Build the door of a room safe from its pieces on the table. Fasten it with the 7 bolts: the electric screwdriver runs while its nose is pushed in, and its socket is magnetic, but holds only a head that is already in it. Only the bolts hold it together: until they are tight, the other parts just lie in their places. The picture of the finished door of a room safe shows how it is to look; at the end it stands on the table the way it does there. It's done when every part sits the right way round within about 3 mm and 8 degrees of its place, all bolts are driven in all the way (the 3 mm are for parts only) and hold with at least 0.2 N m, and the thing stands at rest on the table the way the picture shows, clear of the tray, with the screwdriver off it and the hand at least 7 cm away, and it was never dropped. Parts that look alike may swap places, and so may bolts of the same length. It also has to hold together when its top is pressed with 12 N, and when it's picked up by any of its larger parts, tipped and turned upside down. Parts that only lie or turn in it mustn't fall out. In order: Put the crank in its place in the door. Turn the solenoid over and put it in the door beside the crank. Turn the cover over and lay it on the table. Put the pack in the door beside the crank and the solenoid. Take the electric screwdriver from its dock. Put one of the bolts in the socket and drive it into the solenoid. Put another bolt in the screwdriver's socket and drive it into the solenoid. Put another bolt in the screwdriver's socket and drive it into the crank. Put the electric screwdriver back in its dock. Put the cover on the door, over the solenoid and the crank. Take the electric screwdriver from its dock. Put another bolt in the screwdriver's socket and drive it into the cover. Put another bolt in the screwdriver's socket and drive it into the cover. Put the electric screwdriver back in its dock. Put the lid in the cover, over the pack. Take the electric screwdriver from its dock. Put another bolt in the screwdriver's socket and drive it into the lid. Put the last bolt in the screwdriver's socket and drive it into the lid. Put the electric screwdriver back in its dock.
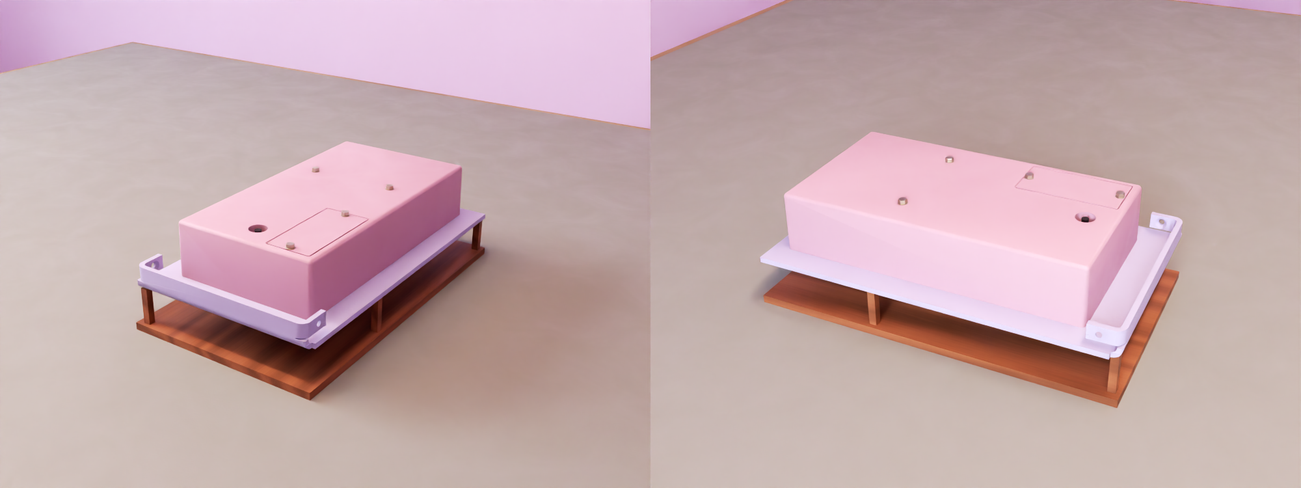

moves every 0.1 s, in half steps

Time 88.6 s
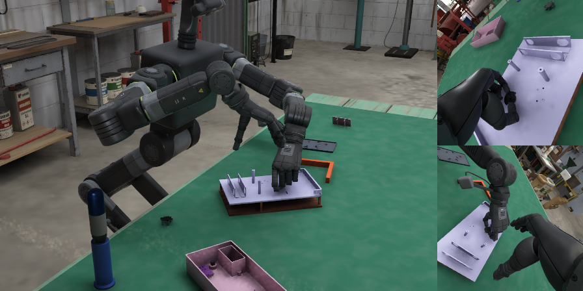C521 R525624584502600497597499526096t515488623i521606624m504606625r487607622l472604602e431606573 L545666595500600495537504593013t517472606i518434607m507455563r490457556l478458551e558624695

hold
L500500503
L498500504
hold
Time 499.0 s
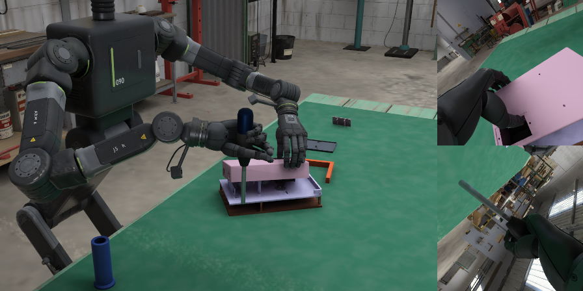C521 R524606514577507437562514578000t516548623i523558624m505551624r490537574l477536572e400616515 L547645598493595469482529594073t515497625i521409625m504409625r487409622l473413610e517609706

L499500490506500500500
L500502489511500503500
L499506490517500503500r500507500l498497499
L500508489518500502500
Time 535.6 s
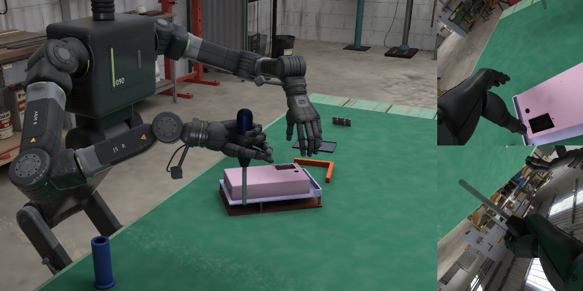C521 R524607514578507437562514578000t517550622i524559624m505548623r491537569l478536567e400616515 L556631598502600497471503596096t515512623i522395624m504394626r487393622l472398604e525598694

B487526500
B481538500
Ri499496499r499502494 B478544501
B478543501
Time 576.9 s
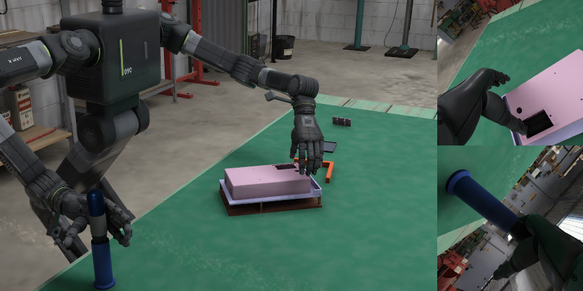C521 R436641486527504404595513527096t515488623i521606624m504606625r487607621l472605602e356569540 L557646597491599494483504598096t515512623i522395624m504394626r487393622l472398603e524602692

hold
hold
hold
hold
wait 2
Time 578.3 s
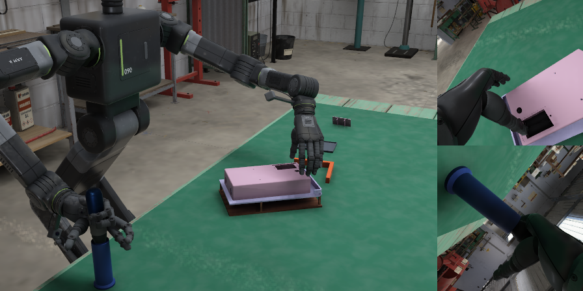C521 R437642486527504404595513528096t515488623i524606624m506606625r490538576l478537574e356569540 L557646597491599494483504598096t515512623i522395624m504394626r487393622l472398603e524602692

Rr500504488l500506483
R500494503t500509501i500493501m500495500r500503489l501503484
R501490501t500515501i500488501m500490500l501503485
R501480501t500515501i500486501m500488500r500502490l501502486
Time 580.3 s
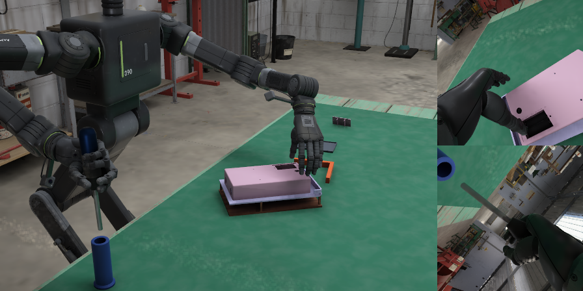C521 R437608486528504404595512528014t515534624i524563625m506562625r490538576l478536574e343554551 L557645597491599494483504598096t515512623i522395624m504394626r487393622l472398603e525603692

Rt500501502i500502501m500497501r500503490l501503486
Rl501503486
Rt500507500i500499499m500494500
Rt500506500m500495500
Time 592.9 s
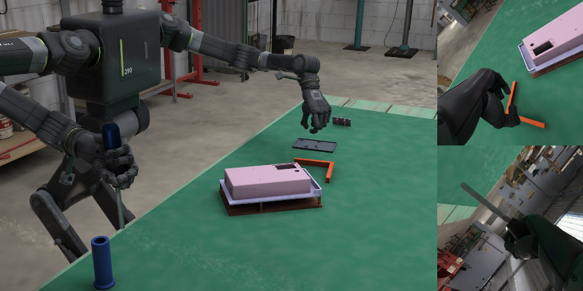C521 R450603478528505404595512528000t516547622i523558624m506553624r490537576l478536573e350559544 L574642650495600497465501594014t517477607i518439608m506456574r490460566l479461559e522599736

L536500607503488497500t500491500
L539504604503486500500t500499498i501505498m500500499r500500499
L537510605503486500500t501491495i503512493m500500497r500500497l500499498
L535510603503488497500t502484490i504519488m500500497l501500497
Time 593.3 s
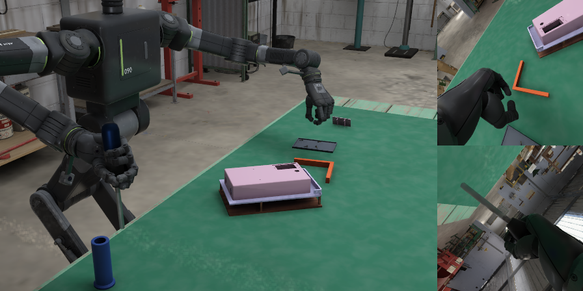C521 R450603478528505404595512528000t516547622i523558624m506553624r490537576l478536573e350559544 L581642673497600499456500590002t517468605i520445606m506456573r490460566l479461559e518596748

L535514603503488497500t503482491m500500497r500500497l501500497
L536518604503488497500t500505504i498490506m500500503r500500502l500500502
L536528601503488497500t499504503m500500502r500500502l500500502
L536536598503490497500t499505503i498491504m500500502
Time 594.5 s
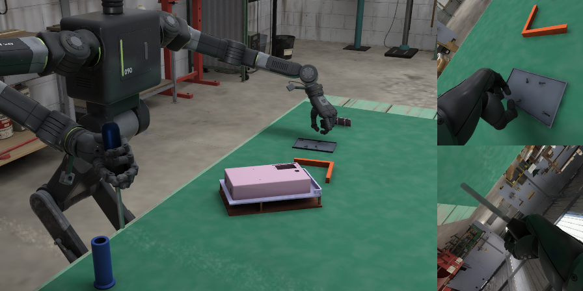C521 R450603479528505404595512528000t516547622i523558624m506553624r490537576l478536573e350559544 L594665711500600501444499583002t517466606i518440608m506457574r490460566l478461559e513599754

L501500501
hold
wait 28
L499504501500498500500t500501500i500498500
L499514501
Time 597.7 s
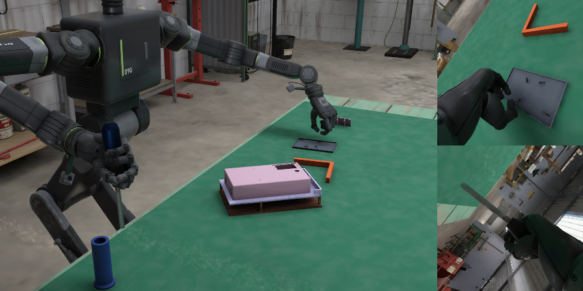C521 R450603479528505404595512528000t516547622i523558624m506553624r490537576l478536573e350559544 L594666711500600502444499583003t517466606i518440608m506457574r490460566l478461559e513599754

L500526503500498500500
L501538504500498500500t500501500
L500540503
L500532500500498500500
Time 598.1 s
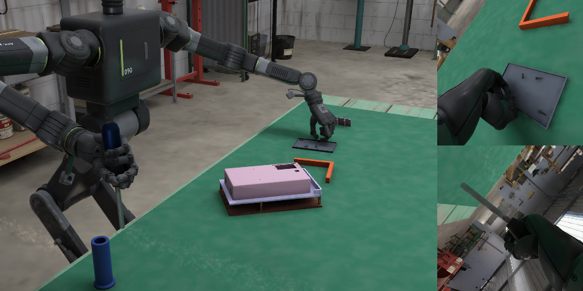C521 R450603479528505404595512528000t516547622i523558624m506553624r490537576l478536573e350559544 L594673711500600502443499582004t517467606i518439608m506457574r490460566l478461559e513602752

L500516500
hold
hold
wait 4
L501502501
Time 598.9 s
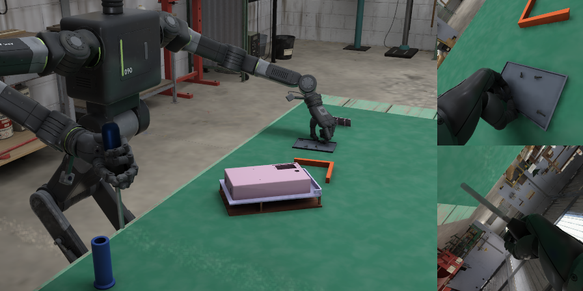C521 R450603478528505404595512528000t516547622i523558624m506553624r490537576l478536573e350559544 L594675711500600502442499582005t517467606i518439608m506457574r490460566l478461559e513603751

hold
L500502500
hold
L500504500
hold
hold
Lt501501501
Lt501501502
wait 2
Le494516494
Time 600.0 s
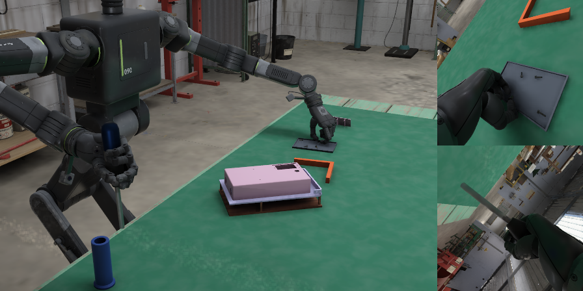C521 R450603478528505404595512528000t516547622i523558624m506553624r490537576l478536573e350559544 L594675711500600502442499582005t518467606i518439608m506457574r490460566l478461559e513603750

L499502501t500496501i500505500
Lt500495500
Lt500496500i500505500
Li501505500
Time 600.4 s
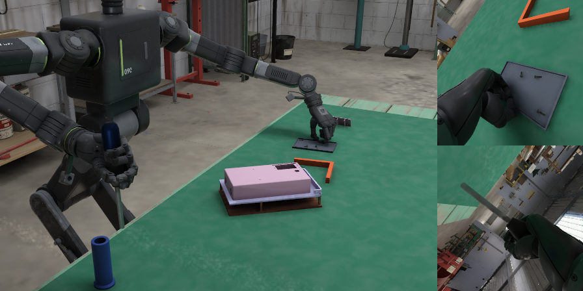C521 R450603479528505404595512528000t516547622i523558624m506553624r490537576l478536573e350559544 L594675711500600502442499582000t517463606i518443608m506457574r490460566l478461559e512605750

Lt500499500i501505500
Li501505499
Lt500502500i500501499
L500500500t500499499i500503498m500500499r500500499l501500499
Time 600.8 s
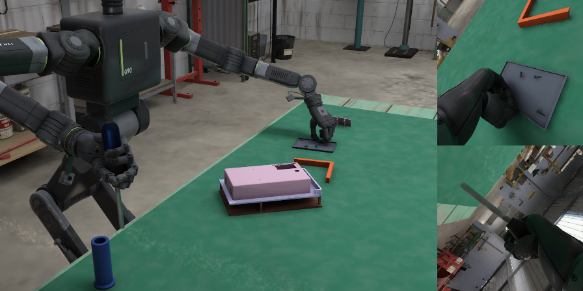C521 R450603478528505404595512528000t516547622i523558624m506553624r490537576l478536573e350559544 L594675711500600502442499582000t517463606i519448607m506457574r490460566l478461559e512605750

Lt500498499i500503499m500500497r500500497l501500497
L501500501
L500500500m500500497r500500497
Lt500497499i500502499m500500497r500500497l500500498
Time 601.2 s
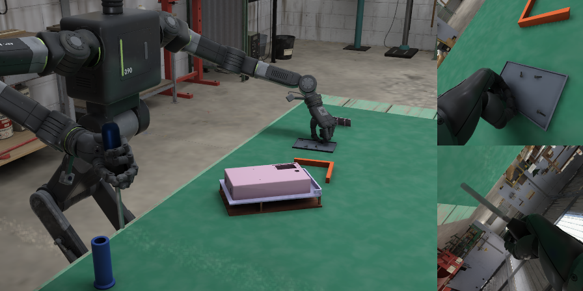C521 R450603478528505404595512528000t516547622i523558624m506553624r490537576l478536573e350559544 L594675711500600502442499582000t517462606i519449607m506457571r490460563l479461557e512605750

Lm500500497r500500497l500499498
Lt501497499m500500497
Lr500499498l500499498
Lm500499498
Lt500498499m500500499
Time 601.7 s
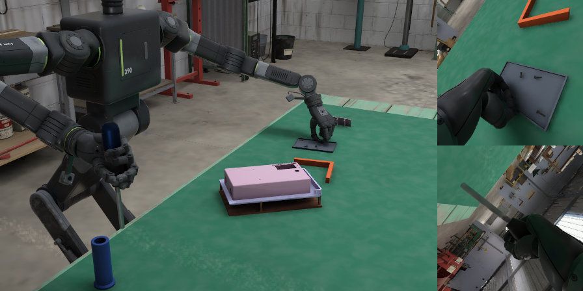C521 R450603478528505404595512528000t516547622i523558624m506553624r490537576l478536573e350559544 L594675711500600502442499582000t517462606i519449607m507456567r490459560l479460553e512605750

Lt500499500i500501500m500500501r500501501l500500501
L499498501t500501500i500499500
Lt500502500i500498500
Lt500506501i499492500m500500502r500500502l500500502
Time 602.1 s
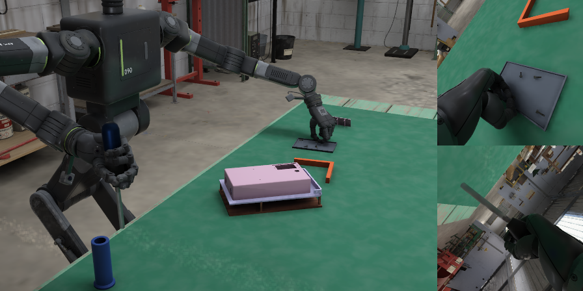C521 R450603478528505404595512528000t516547622i523558624m506553624r490537576l478536573e350559544 L594675711500600502442499582000t517463606i519449607m507456568r490460561l478460554e512605750

Lt500504500i499492500m500500502r500500502
L501498501497500503500t500502500m500500502r500500502
L501498501493500510500t500501500m500500502r500500502l500500502
L501496504485500517500m500500502
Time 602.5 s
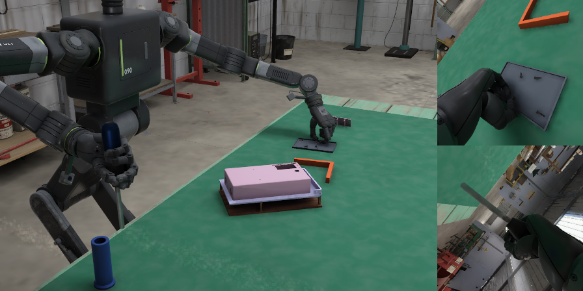C521 R450603478528505404595512528000t516547622i523558624m506553624r490537576l478536573e350559544 L594675711498600500442499582002t518466606i518441607m507456570r490460563l478460556e512605749

L501498504480498522500m500500502r500500502l501501502
L500498506477498525500m500500502
L500500503480500522500t500499500m500500502
L500500506483500519500i500500501l500501501
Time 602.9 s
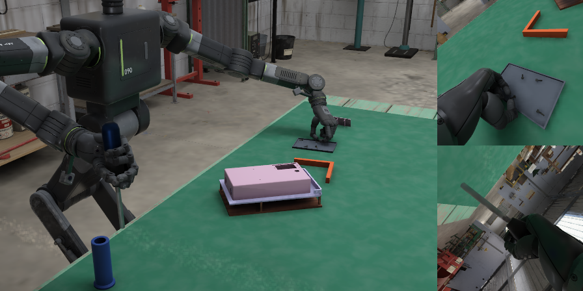C521 R450603479528505404595512528000t516547622i523558624m506553624r490537576l478536573e350559544 L593675711481597484442502581002t518466606i518440607m507457573r490460565l479461558e518605739

L496498501487500515500r500499501
L493498498493500510500
hold
Lm500500501
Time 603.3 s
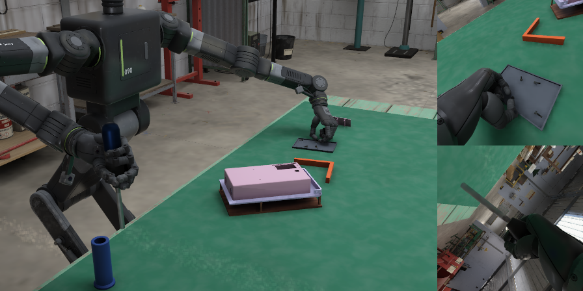C521 R450603478528505404595512528000t516547622i523558624m506553624r490537576l478536573e350559544 L592675711476595479441503581002t518465606i518440608m507457573r490460566l479461559e524602729

hold
L500498503
Le506494492
hold
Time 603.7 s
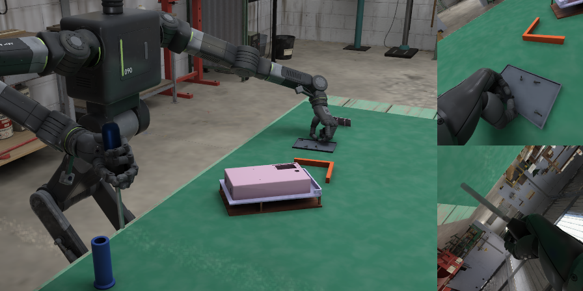C521 R450603479528505404595512528000t516547622i523558624m506553624r490537576l478536573e350559544 L592674711476595480441503581002t518465606i518440608m507457574r490460566l479461559e524601729

hold
hold
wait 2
L499502501
hold
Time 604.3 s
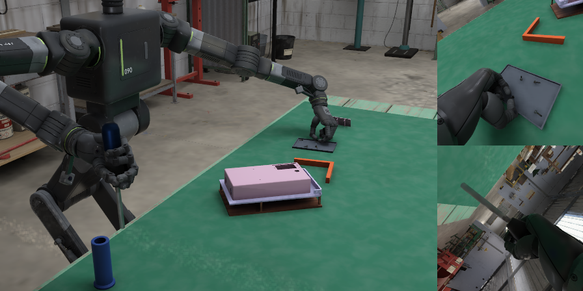C521 R450603478528505404595512528000t516547622i523558624m506553624r490537576l478536573e350559544 L592675711476595480441502581002t518465606i518440608m507457574r490460566l479461559e524601728

L497502500
hold
hold
hold
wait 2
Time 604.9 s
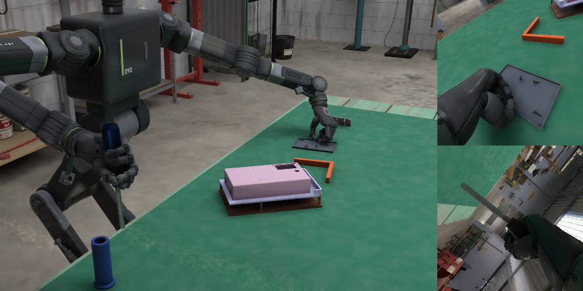C521 R450603478528505404595512528000t516547622i523558624m506553624r490537576l478536573e350559544 L592675711476595480442502581002t518465606i518440608m507457574r490460566l479461559e524601728

Le512488480
L499500501
L499502499
L497504500
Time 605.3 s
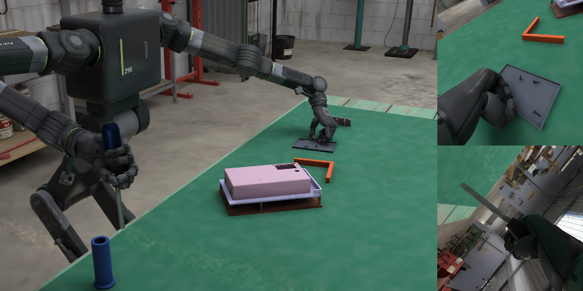C521 R450603478528505404595512528000t516547622i523558624m506553624r490537576l478536573e350559544 L592675711476595480441503581002t518465606i518440608m507457574r490460566l479461559e525600725

L497504500
R500496503
Lt500501501
Lt499502502
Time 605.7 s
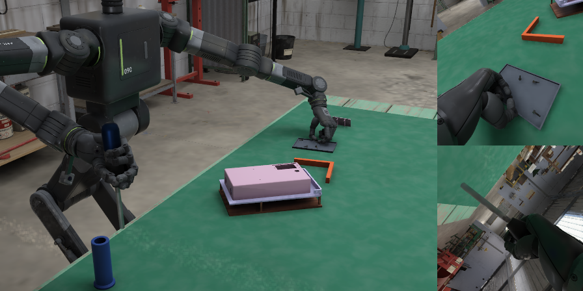C521 R450603478528505404595512528000t516547622i523558624m506553624r490537576l478536573e351559544 L592675711476595480441502581001t518465606i518440608m507457574r490460566l479461559e526599724

hold
hold
Lt499502502e496506510
Lt499501502i500502500
Lt499496501i500505500
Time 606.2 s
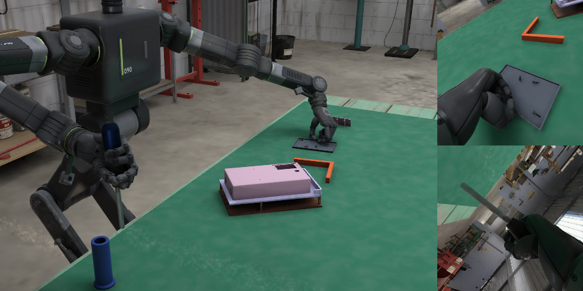C521 R450603478528505404595512528000t516547622i523558624m506553624r490537576l478536573e351559544 L592675711476595480441502581001t518465606i518441608m507457574r490460566l479461559e525600725

Lt500496500i501505500
Li501506500
Lt499503500i500503499
Lt499501499i500502498m500500499r500500499
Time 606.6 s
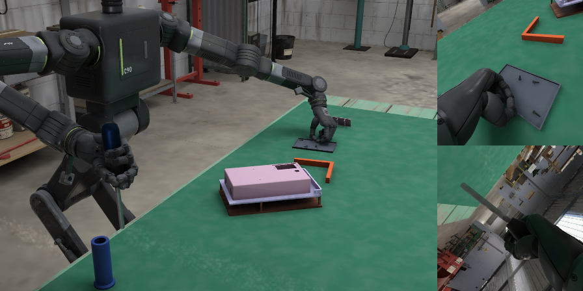C521 R450603478528505404595512528000t516547622i523558624m506553624r490537576l478536573e351559544 L592675711476595480441502581000t518462606i519447608m507457574r490460566l479461559e525600726

Lt500499498i501503497m500500497r500500497l501499498
L499502501t500497499i501504498l501500497
L499502501m500500497r500500497
Lm500500497r500500497l500500498
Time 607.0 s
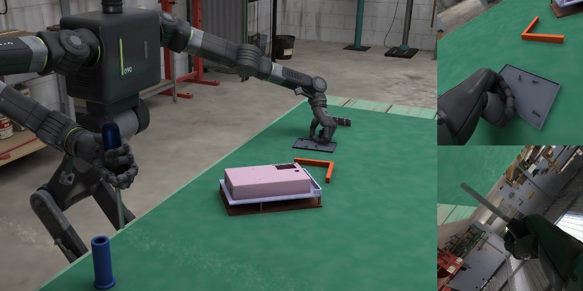C521 R450603478528505404595512528000t516547622i523558624m506553624r490537576l478536573e351559544 L592676711476595480441502581000t518462605i520448607m507456571r490460563l479461557e525600725

L497504500m500500497l500500498
Lm500500497r500500497l500500498
Lm500500497l500499498
Lt500497499m500500497r499499498
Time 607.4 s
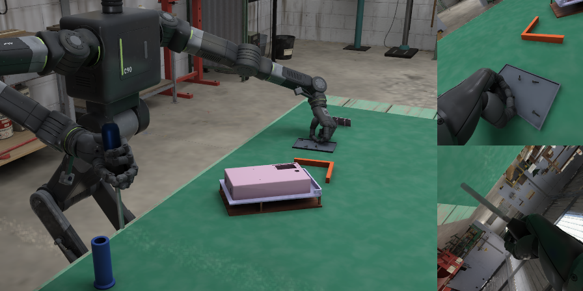C521 R450603478528505404595512528000t516547622i523558624m506553624r490537576l478536573e351559544 L592676711476595480441502581000t518462605i520448607m507456567r491460560l479460554e525600725

Lr499499498l500499499
Lm500499498l500499499
Lr500499499l500499499
Ll500499499
Lr500499499
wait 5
Le488520514
L499502501t500494498i501506497m500500501e494508508
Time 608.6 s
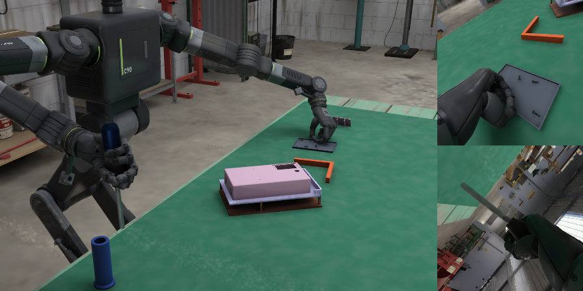C521 R450603478528505404595512528000t516547622i523558624m506553624r490537576l478536573e351559544 L591676711476595480441502581000t518461605i520448607m507455564r490458557l478459552e525600725

L500502500t501490495i502510494e488516520
L500500500t501487493i502512492m499500500e485518525
L501496501t501487492m500500499r500499499l500500499e487516524
L500490503t501486492i503513491m500500498
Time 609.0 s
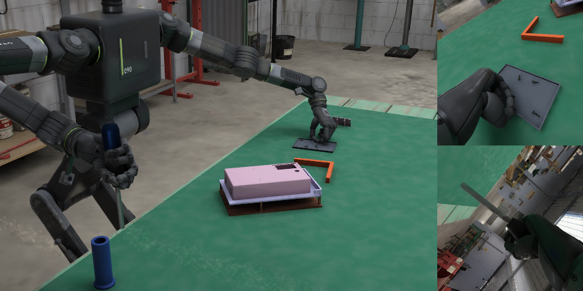C521 R450603478528505404595512528000t516547622i523558624m506553624r490537576l478536573e351559544 L592676711476595480441502581000t518461606i519449607m506455565r490458557l478459552e523602729

L500484503
L499482501
L499484499r500500499
L497488500
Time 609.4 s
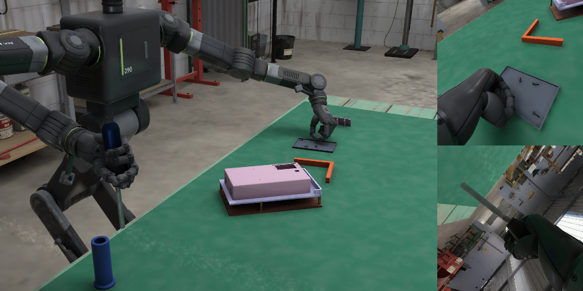C521 R450603479528505404595512528000t516547622i523558624m506553624r490537576l478536573e351559544 L591673711476595480441502581000t518461606i519448608m507455563r490457556l478459551e520604734

hold
hold
L500500503
hold
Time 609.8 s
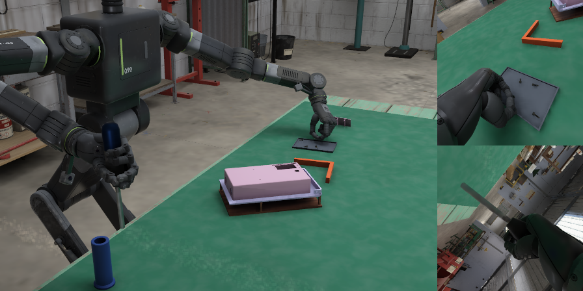C521 R450603479528505404595512528000t516547622i523558624m506553624r490537576l478536573e351559544 L591672711476595480441502581000t518461606i519448608m507455563r490457556l478459551e520605735

hold
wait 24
R501496504 L500496500
R508496514 L499486499
R518498530503500497500 L499472493497500503500
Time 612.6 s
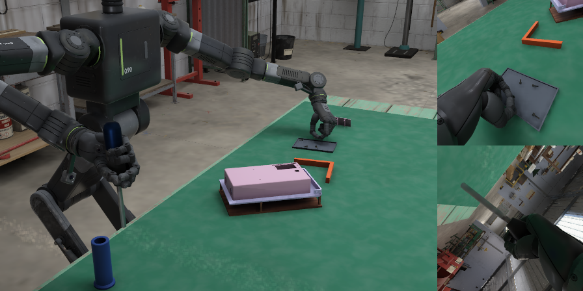C521 R452603480528505404595512528000t516547622i523558624m506553624r490537576l478536573e351559544 L591671710476595480441502581000t518461606i519448608m507455563r490457556l478459551e519605736

R530500549504498496500 L496454476493500507500
R542500565504498493500 L495440452487500510500
R555504575504496493500 L493434432483498514500
R565506585506496492500 L490434418477498516500
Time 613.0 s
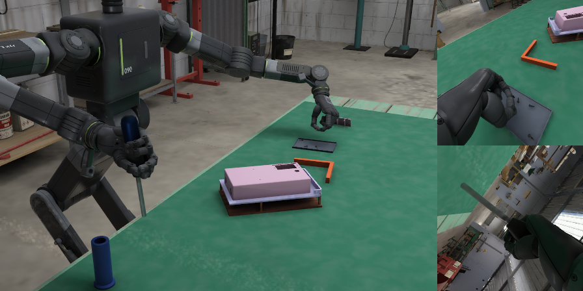C521 R459604491529505405595507530000t516547622i523558624m506553624r490537576l478536573e353561542 L590661702471592473441505580000t518461606i519448608m507455563r490457556l478459551e519604738

R566504589507496490500 L488442409474498519500
R564500591507496487500 L488450406473498521500
R563498592507496487500 L488454404473498523500
R563498592507494487500 L488456401473498523500
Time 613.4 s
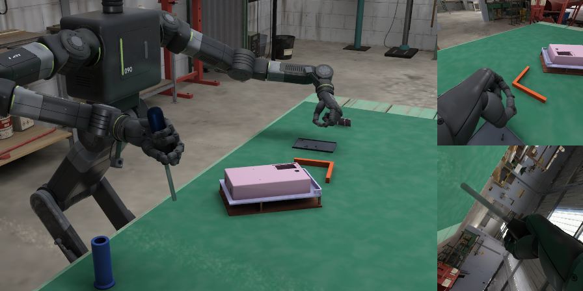C521 R473605510533507406595498532000t516547622i523558624m506553624r490537576l478536573e361571538 L587650681457579455438511578000t518461606i519448608m507455563r490457556l478459551e520605732

R564496591507494487500 L484462402471498522500
R566492592507494487500 L479466403473498521500
R567492596506494486500e578572486 L472468402474498519500
R567492599507494485500 L468468400476498518500
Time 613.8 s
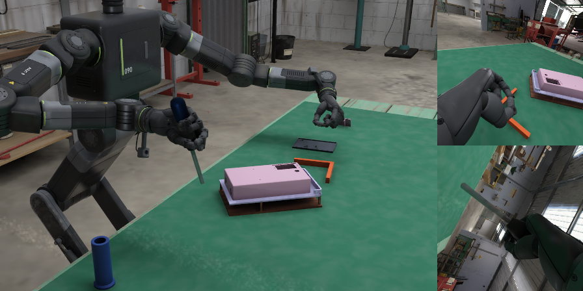C521 R487604529537508407592488536000t516547622i523558624m506553624r490537576l478536573e373584534 L583643660448563442436516575000t518461606i519448608m507455563r490457556l478459551e521609724

R566494598507494485500 L464472404480498517500e486528477
R564494596509494486500 L462480414483498514500
R563496595509494486500 L462492437489498508500
R564498593509494486500 L463502458
